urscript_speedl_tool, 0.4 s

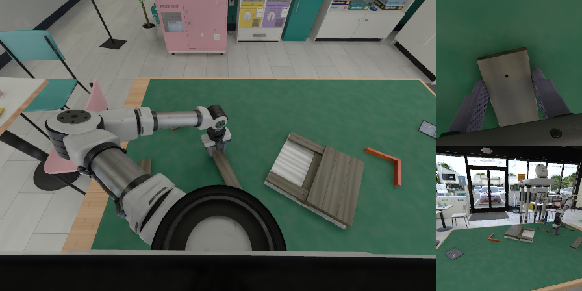R -8 652 384, 0 100 0, 92 0 40, 51. Base. Camera 671, 0 85 53, 100 0 0

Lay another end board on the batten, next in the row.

speedl(in_tool([-0.013, 0.032, -0.152, 0.00, 0.01, 0.07]), a=5)
rq_move(160)
set_base([0.000, 0.000, 0.000])
